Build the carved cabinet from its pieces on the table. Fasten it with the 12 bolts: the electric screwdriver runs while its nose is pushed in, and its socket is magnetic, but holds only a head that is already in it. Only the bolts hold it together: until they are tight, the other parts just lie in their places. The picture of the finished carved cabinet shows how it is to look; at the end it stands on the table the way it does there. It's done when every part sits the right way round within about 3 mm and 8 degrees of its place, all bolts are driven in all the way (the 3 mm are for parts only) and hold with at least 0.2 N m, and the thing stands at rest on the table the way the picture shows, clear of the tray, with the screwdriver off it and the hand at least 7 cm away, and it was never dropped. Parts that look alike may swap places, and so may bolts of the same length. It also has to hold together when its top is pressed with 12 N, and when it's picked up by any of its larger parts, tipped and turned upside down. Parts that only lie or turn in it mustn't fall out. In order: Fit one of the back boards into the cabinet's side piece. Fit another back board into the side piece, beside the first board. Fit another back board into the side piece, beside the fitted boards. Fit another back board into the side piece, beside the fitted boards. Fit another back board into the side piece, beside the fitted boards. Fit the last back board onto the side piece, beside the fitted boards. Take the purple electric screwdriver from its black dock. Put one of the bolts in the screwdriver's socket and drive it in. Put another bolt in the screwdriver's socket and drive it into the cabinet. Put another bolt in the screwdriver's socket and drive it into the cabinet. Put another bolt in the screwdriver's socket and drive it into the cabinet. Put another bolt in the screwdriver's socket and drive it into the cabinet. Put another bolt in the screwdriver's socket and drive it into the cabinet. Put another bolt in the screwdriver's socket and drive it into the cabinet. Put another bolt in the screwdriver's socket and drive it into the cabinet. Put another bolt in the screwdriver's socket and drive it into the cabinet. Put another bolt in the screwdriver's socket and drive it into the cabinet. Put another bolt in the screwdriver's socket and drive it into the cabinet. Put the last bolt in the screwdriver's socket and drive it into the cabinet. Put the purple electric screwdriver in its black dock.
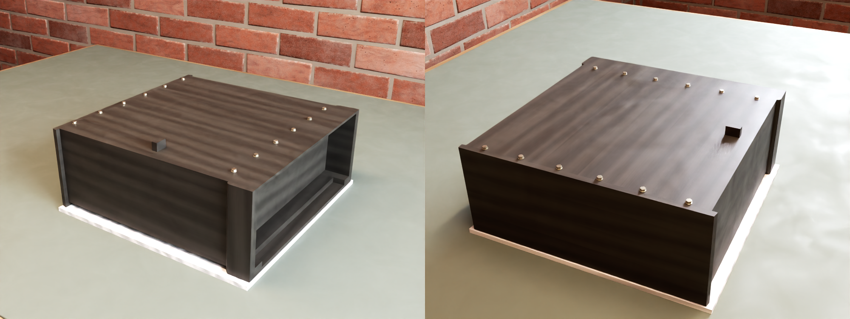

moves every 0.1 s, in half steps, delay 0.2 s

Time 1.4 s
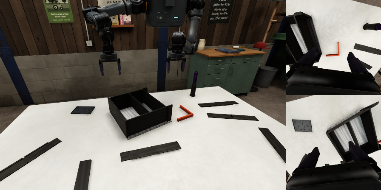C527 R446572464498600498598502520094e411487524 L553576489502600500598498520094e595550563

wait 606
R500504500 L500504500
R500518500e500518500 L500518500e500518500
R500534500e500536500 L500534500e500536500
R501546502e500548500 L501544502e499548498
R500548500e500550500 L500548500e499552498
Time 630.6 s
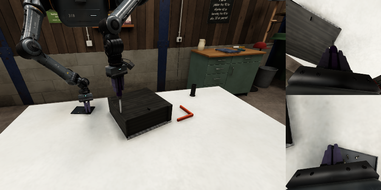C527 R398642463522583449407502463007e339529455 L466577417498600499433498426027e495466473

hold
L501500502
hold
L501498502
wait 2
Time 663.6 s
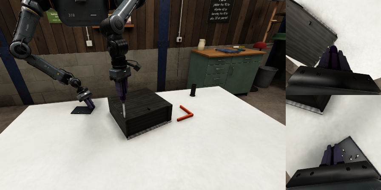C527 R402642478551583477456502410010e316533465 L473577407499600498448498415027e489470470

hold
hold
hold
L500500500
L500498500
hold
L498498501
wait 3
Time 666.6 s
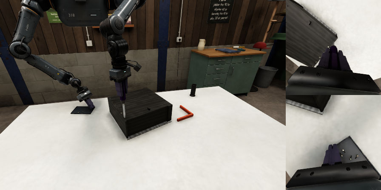C527 R402642478550584477456502410002e316533465 L473577407499600498448498415027e489470470

hold
hold
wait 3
R499490498
R501470496500502500500
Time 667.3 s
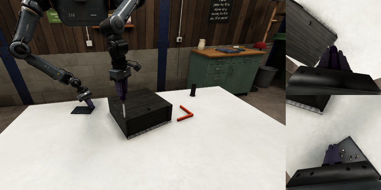C527 R402642478550584477456502410002e316533465 L473577407499600498448498415027e489470470

R506460486505508496500 L500504500
R509466476517514493500 L500508500
R510474474522520491500 L500510500
R510480478524522490500 L500510500
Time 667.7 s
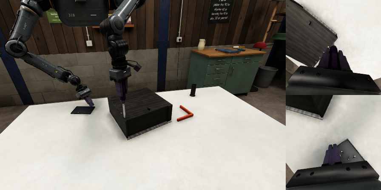C527 R402637477550583477453504412002e313530463 L473577407499600498448498415027e489470470

R510486484526524489500 L500510500
R507488483529524491500
R507488483527524491500
R506486481527524491500
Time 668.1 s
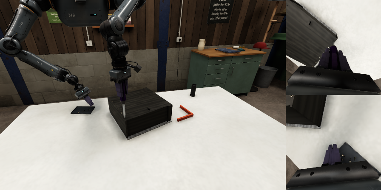C527 R405632471553583485439526425002e309527461 L473578407499600499448498415027e489471470

R508486485527524493500
R507488483528524495500 L501508502
R509488482528524495500
R509488482528524495500
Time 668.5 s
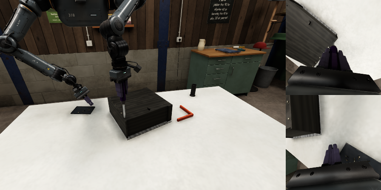C527 R406629467556583491429542443002e306525461 L473578407499600499448498415027e488471470

R508488480528524495500
R506488481526524496500 L500508500
R507488483527522498500
R508490485528522497500
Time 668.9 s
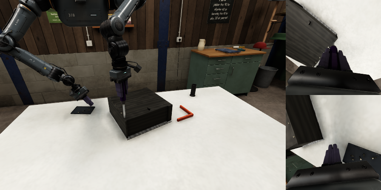C527 R408626463558582498423554468002e305524460 L473578407499600499448498415027e489471470

R509488482528524497500
R507488483529524499500
R506488481527524500500
R508488480527524500500 L500508500
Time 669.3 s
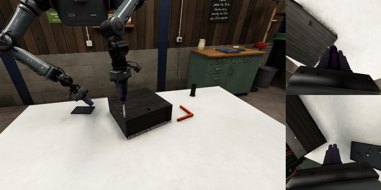C527 R410623458560580506420560498002e305524459 L473578407499600499448498415027e488471470

R509490482528522501500
R507490483528522501500
R506488481530522501500
R506488481530522503500
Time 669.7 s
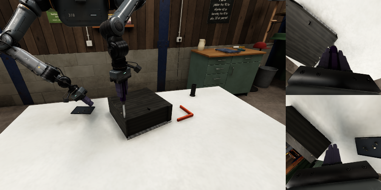C527 R412621454561578512422557526002e307524458 L473578407499600499448498415027e488471470

R508488480528522503500 L500508500
R509490482528522503500
R509488482529522505500
R509486482529522505500
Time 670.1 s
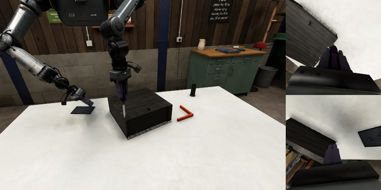C527 R414618449562576518428547551002e309524457 L473578407499600499448498415027e488471470

R506488481529522505500
R506488481527522506500 L501508502
R508488480528522508500
R508488480530522507500
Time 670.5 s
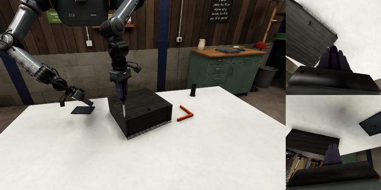C527 R415616446563574524436532570002e313524456 L473578407499600499448498415027e488472470

R508488480528520508500
R508488479523516507500 L500508500
R510486478516512505500
R509486476511508503500
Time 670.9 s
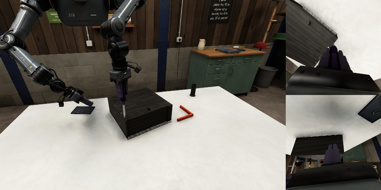C527 R417613440563572530449510585002e318524454 L473578407499600498448498415027e489472470

R507492483507504502500
hold
hold
hold
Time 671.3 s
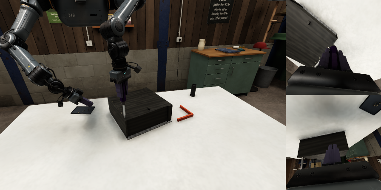C527 R419611436563571532453502588002e322523451 L473578407499600499448498415027e488472470

R498500501
hold
hold
R500500500 L500508500
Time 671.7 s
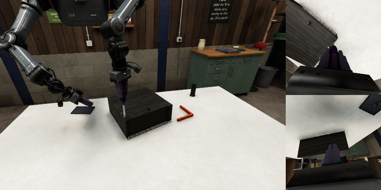C527 R419611436563571532453502588002e323523451 L473578407499600499448498415027e488472470

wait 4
L500506500
L500502500
L500498500
L500494500
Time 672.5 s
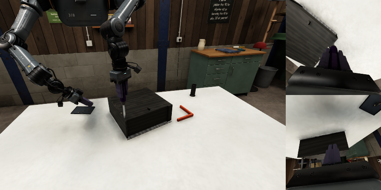C527 R419611436563571532453502588002e323523451 L473579407499600499448498415027e488472470

L500490500
L500486500e504484501
L501476497
L501474497
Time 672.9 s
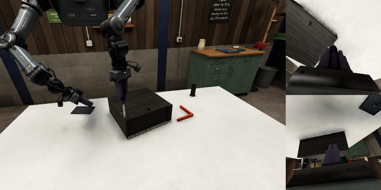C527 R419611436563571532453502588002e323523451 L473578407499600498448498415027e489471470

L500476500
L500478500
L499480498
L499484498
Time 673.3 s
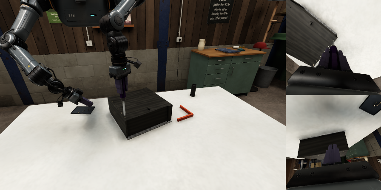C527 R419611436563571532453502588002e322523451 L473573407499600498448498415027e490467470

L500490500
L502494499
L502496499
L500496500
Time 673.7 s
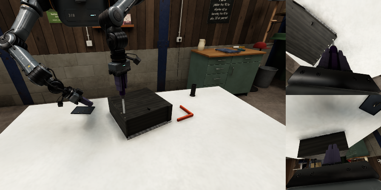C527 R419611436563571532453502588002e322523451 L473569407499600498447498415027e491465471

hold
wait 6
L498498501
L488496508
L473494515
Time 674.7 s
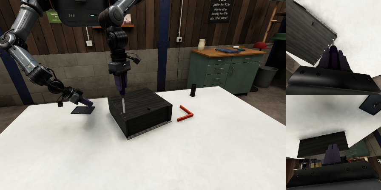C527 R419611436563571532453502588002e322523451 L473569407499600498448498415027e491465471

L457492524500498500500
L442490534500496500500
L429488542501494502500
L422490546501492502500e496490499
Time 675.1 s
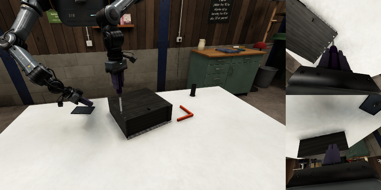C527 R419611436563571532453502588002e322523451 L467568410499600498448498415027e492463471

Re499494498 L419492547500490500500
L416492546500492500500
L419494547503492501500
L420494545501492502500e471500488
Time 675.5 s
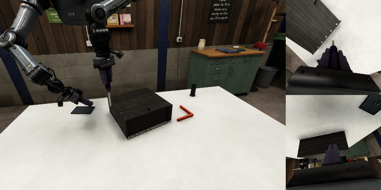C527 R419610436563571532453502588002e323522451 L453566419499600498453497412027e492462471

Re498500501 L422498546500492500500
L422498546500492500500e464508486
Re493508498 L432502543502494499500
L445498526e467502490
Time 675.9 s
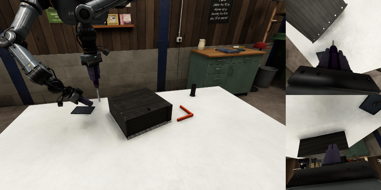C527 R419611436563571532453502588002e323522451 L432565430499600497459497409027e486463469

L465506522
L478504511
L491506505
hold
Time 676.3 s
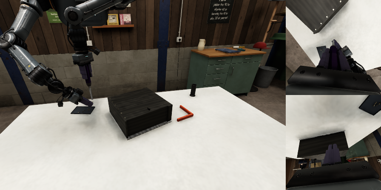C527 R419611436563571532453502588002e322522451 L420566437500600498462498408027e479465466

hold
hold
hold
hold
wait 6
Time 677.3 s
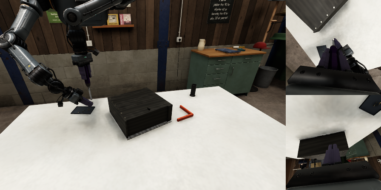C527 R419611436563571532453502588002e323522451 L419567438499600498462498408027e479466466

L499502498500498500500
L501506497500496500500
L504508499500496500500
L506508498500494500500
R500498500 L506508498
L504506499500496500500
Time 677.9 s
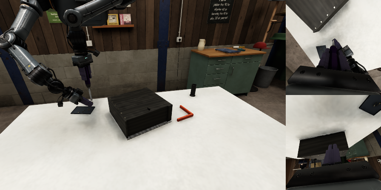C527 R419611436563571532453502588002e323522451 L419568437499600498464498407027e479467466

L502504499
L502502499
L502502499
L500502500
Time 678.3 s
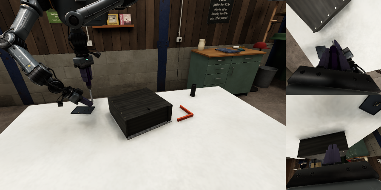C527 R419611436563571532453502588002e322522451 L420570437499600498467498406027e479468466

L500502500
hold
L500500500
hold
